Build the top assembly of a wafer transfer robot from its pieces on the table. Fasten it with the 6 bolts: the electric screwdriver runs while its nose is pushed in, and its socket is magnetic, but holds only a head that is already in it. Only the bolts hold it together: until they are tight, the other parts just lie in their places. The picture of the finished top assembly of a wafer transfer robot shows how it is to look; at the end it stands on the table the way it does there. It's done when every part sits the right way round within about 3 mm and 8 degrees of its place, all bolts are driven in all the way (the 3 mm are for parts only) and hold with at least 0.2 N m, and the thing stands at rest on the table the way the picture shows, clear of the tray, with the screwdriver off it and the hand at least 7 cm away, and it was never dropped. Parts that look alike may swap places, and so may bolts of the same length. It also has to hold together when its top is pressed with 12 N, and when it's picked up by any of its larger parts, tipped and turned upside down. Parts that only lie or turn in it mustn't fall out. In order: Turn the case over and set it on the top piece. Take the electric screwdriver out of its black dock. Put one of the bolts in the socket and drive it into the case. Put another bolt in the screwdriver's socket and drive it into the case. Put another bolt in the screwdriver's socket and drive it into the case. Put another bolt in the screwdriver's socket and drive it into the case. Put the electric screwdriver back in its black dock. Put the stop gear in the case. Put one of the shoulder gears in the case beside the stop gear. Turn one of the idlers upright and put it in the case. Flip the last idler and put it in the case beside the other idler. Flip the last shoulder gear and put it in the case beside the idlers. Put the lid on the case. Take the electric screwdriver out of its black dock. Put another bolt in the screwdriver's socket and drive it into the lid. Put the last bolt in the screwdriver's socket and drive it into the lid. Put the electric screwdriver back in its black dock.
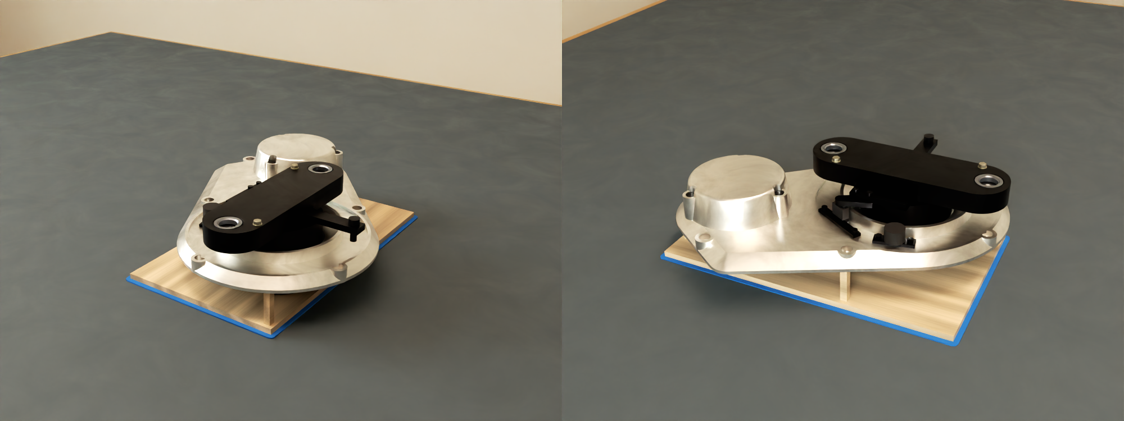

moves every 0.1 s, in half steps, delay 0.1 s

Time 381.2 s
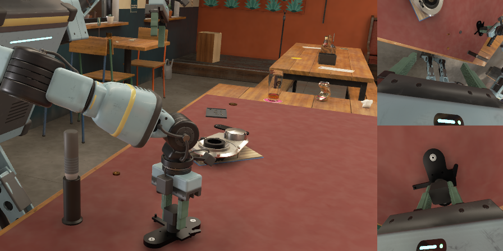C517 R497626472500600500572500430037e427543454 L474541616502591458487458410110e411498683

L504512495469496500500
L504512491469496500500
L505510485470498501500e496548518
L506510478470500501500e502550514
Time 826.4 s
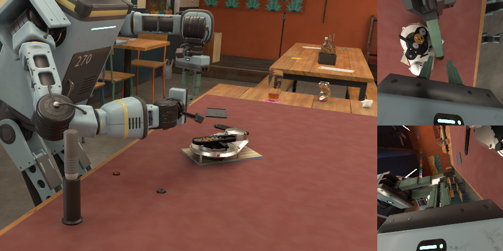C517 R502585610531500595500600500005e415583526 L504582612500600500426500567034e503531689

L501514498
L501512498
L500510500
L500506500
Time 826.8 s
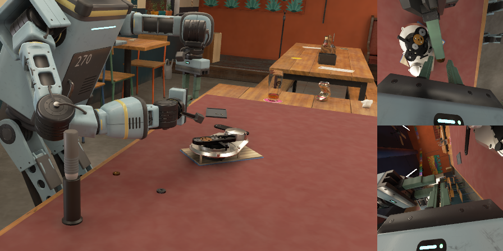C517 R502585610531500595500600500005e415583526 L504584612500600500426500567034e503532689

L500504500
hold
hold
hold
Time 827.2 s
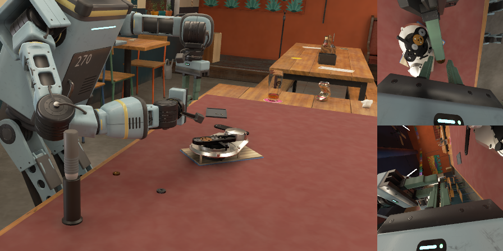C517 R502585610531500595500600500005e415583526 L504585612500600500426500567034e503533689

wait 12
L500500500500500500481
hold
hold
hold
hold
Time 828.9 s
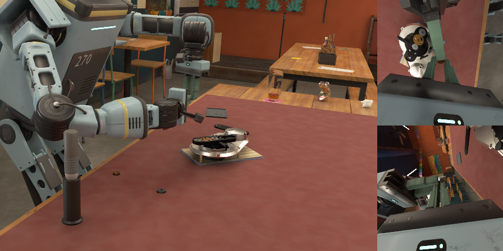C517 R502585610531500595500600500005e415583526 L504585612500600500426500567021e503533689

hold
hold
L499500502500500500490
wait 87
R501500498500502500514
R501500498500502500511
hold
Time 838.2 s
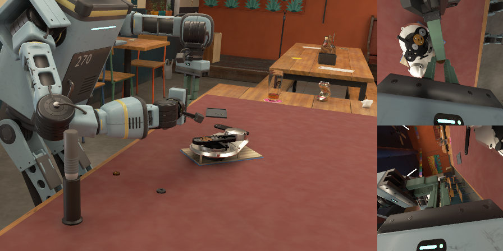C517 R502586610531500595500600499012e415583526 L504585612500600499426501567021e503533689

hold
R500498491
R496498480502500501500
R487504463497500505518 L507508499502498501500
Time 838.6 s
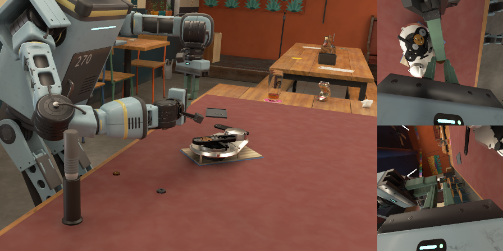C517 R502585609531500595500600500016e414583525 L504585612500600499426501567021e503533689

R473510447489500513500 L523514493503494499500
R458518444482502524500 L544524483503488495500e495502478
R447526443470504539500 L562536477502484492500
R443530443462506546500 L570546474502482492500
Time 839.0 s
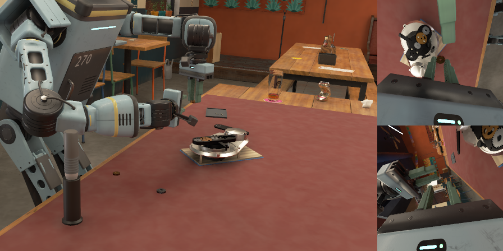C517 R495588598531515594485598489033e406572514 L511589609502600501421501562021e502534685

R441532443461510548500 L572556475502480492500
R441534443461514548500 L571562477503480490500
R441538443459518547500 L566568479501478489500
R441542443459520544500 L551562482500484491500
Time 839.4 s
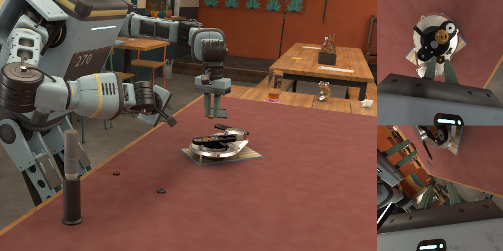C517 R484594587528547583455583468033e400558507 L525600605507600504414504551020e500539677

R443544443457522543500 L529548492500492496500
R446546443456526541500 L512532497
R446548443457528539500 L504522500
R445550444457530535500 L500514500
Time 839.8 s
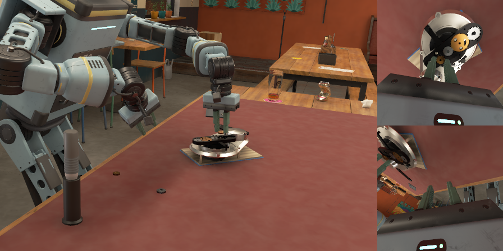C517 R470605572519582554423546457033e394548503 L532611603510599505411507544020e496545670

R446552443454532531500
R447550443453534528500
R447550443452534526500
R456550454459530520500
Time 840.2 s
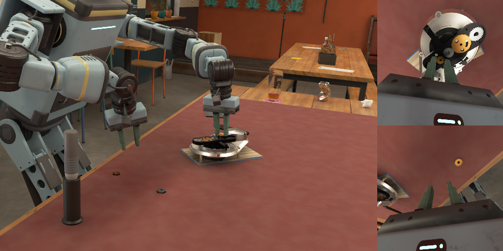C517 R458617560507598519406513468033e394548503 L532613603510599505411507544020e496546670

R469548467472520513500
R483542481483510507500e513510504
R492532494
R498520499
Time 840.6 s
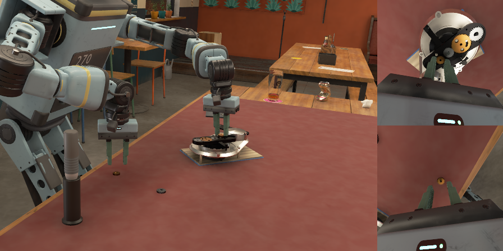C517 R452626553500600500402500479033e397550504 L532612603510599505411507544020e496546670

hold
hold
hold
hold
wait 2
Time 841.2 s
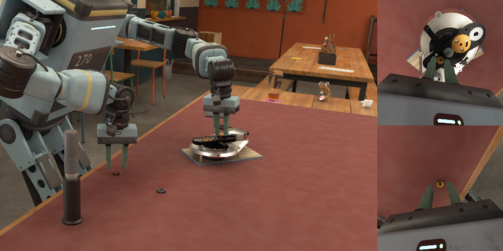C517 R452628553500600500402500479033e397551504 L532613603510599505411507544020e496546670

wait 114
L500502500
L502504501498500499500
hold
L501504503
L500504500
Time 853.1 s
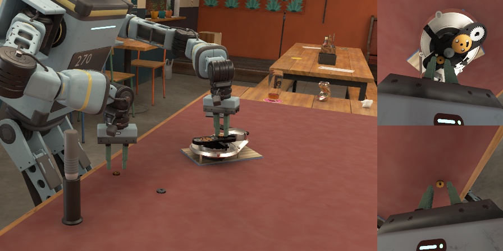C517 R452628553500600500402500479033e397551504 L532613603510599504411508544020e497546671

L500504500e502496501
L500504500
hold
L500502500
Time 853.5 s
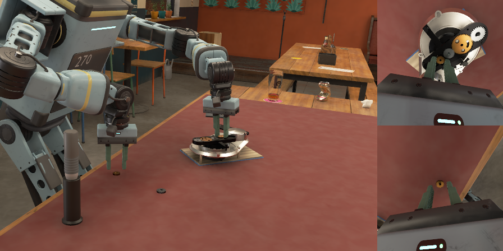C517 R452628553500600500402500479033e397551504 L532614603510599504411508544020e497546671

L500502500499500502500
L498502499498500504500
L498500499498500504500
L498500499498500504500
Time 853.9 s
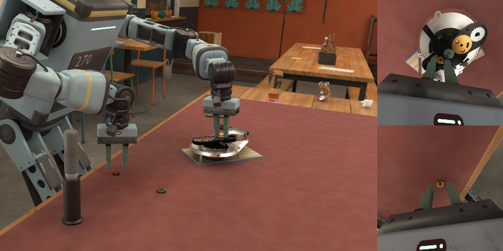C517 R452628553500600500402500479033e397551504 L532614603509600503411506544020e497546671

L498500499498500504500
L500502500498500504500
L500500500498500504500
hold
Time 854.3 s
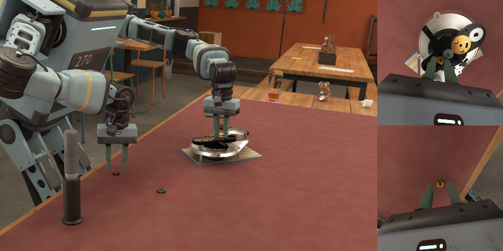C517 R452628553500600500402500479033e397551504 L532615603506600502410504544020e497547671

L499500502
L499502502499500502500
L500502500498500504500
L500502500498500504500
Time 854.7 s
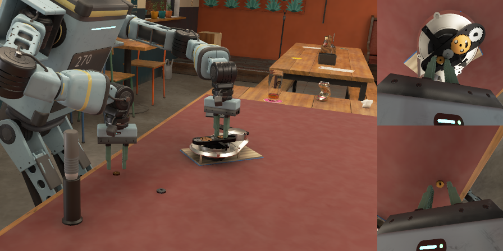C517 R452628553500600500402500479033e397551504 L532615603505600501410504544020e497547671

L500502500498500504500
L500502500499500506500
L500504500
L500504500499500502500
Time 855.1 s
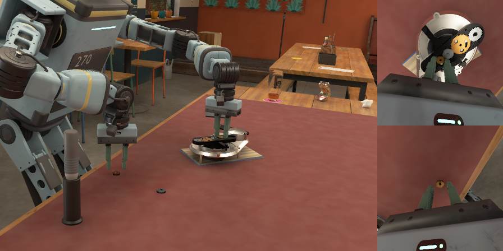C517 R452628553500600500402500479033e397551504 L532615603500600500410500544021e496548670

hold
hold
hold
hold
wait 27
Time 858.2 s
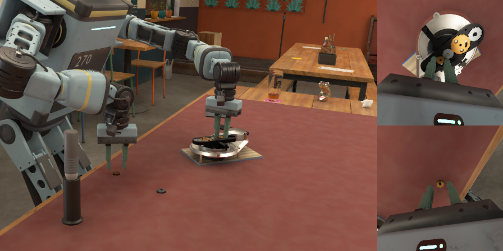C517 R451628553500600500402500479033e397551504 L532615603500600500410500544020e496548671

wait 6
L500502500500500500514
L500502500500500500506
hold
hold
